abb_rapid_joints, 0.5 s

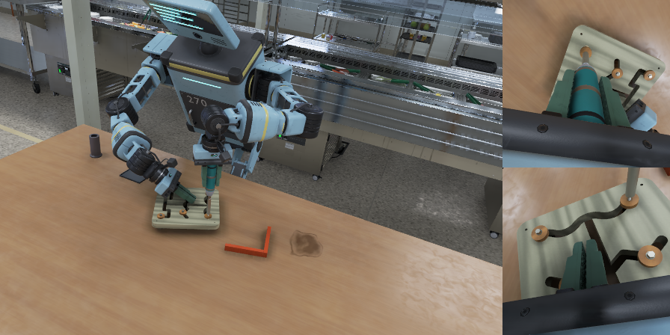R joints 95 -1 -81 56 -63 57 -72, 509 179 54, -28 77 -57, 94 34 0, 3. L joints 122 47 -88 94 92 -94 87, 551 271 177, 1 0 -100, 64 -77 0, 30. Torso joints 375. Base. Camera 1470 762 838, -81 -32 -50, -42 90 11
T_ROB_R: MoveAbsJ [95.3,-0.5,-80.5,56.4,-63.2,57.3,-72.5], vmax, fine, tool0;
T_ROB_R: g_MoveTo 3.3;
T_ROB_L: MoveAbsJ [122.3,46.8,-87.5,93.7,91.9,-94.3,86.9], vmax, fine, tool0;
T_ROB_L: g_MoveTo 29.6;
Set_torso [374.6];
Set_base [0.0,0.0,0.0];

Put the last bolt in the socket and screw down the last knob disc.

T_ROB_R: MoveAbsJ [95.3,-0.7,-80.9,56.0,-63.5,57.4,-72.4], vmax, fine, tool0;
T_ROB_R: g_MoveTo 6.7;
T_ROB_L: MoveAbsJ [122.7,46.8,-87.2,93.7,92.2,-94.8,86.9], vmax, fine, tool0;
T_ROB_L: g_MoveTo 1.4;
Set_base [0.0,-0.1,0.0];
